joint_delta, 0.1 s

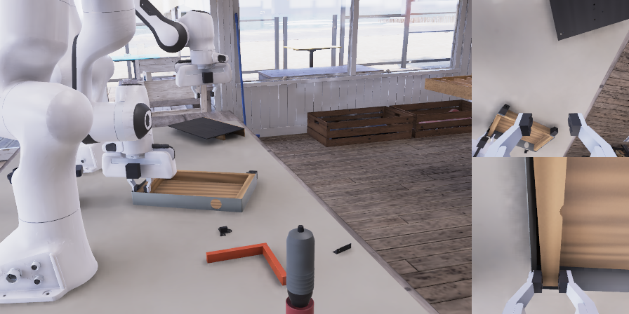R joints 45 13 12 160 -22 8 10, 227 -40 44, 0 -1 -100, 93 -37 0, 18. L joints 45 -18 -46 151 -19 44 -66, 474 361 222, 0 0 -100, 99 17 0, 44. Camera 260 -1189 486, 19 93 -31, 98 -21 -4

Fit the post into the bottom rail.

R505506495496496501504482
